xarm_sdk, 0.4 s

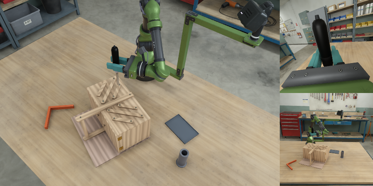R 319 60 1090, 37 -93 0, -93 -37 -1, 34. Camera 813 622 1745, -50 -41 -76, -63 77 0
arm.set_servo_cartesian([319.0, 59.9, 1089.9, -91.5, -89.7, -156.8])
arm.set_gripper_position(309)

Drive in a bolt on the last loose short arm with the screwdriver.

arm.set_servo_cartesian([307.9, 54.9, 1086.2, -90.7, -89.7, -158.9])
arm.set_gripper_position(2)
